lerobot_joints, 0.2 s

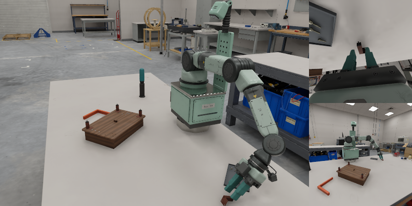R joints -89 79 -2 56 -46 57 123, 166 578 37, 63 -6 -78, 9 100 0, 30. Camera 673 1123 659, -33 -87 -37, -94 35 1
{"j1.pos": -88.7, "j2.pos": 78.8, "j3.pos": -2.2, "j4.pos": 56.5, "j5.pos": -45.6, "j6.pos": 57.2, "j7.pos": 122.9, "grip.pos": 32}

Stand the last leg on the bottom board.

{"j1.pos": -88.7, "j2.pos": 79.0, "j3.pos": -2.3, "j4.pos": 56.6, "j5.pos": -45.9, "j6.pos": 56.6, "j7.pos": 122.8, "grip.pos": 24}
